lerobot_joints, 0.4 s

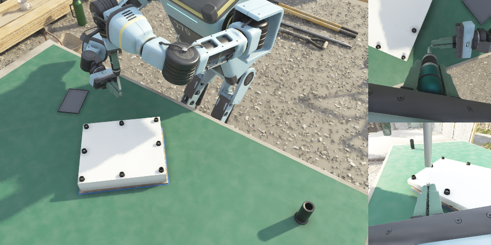R joints 54 41 -48 100 121 -51 91, 446 -59 899, -3 97 -22, 97 8 21, 2. L joints 120 7 -79 90 96 -101 65, 443 -38 1072, 1 -1 -100, -34 -94 0, 31. Torso joints 437. Base. Camera 863 829 1819, -43 -49 -76, -76 65 0
{"right_j1.pos": 53.8, "right_j2.pos": 40.5, "right_j3.pos": -48.2, "right_j4.pos": 100.0, "right_j5.pos": 120.6, "right_j6.pos": -51.4, "right_j7.pos": 90.7, "right_grip.pos": 2, "left_j1.pos": 119.8, "left_j2.pos": 6.6, "left_j3.pos": -79.2, "left_j4.pos": 90.4, "left_j5.pos": 96.4, "left_j6.pos": -101.0, "left_j7.pos": 64.9, "left_grip.pos": 28, "t1.pos": 437.3, "forward.pos": 0.0, "left.pos": 0.0, "turn_left.pos": 0.0}

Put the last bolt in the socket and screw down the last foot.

{"right_j1.pos": 51.9, "right_j2.pos": 40.5, "right_j3.pos": -48.6, "right_j4.pos": 102.2, "right_j5.pos": 123.3, "right_j6.pos": -47.0, "right_j7.pos": 101.0, "right_grip.pos": 0, "left_j1.pos": 119.9, "left_j2.pos": 6.6, "left_j3.pos": -79.1, "left_j4.pos": 90.4, "left_j5.pos": 96.4, "left_j6.pos": -101.1, "left_j7.pos": 64.9, "left_grip.pos": 0, "t1.pos": 437.4, "forward.pos": 0.2, "left.pos": -0.2, "turn_left.pos": 0.0}
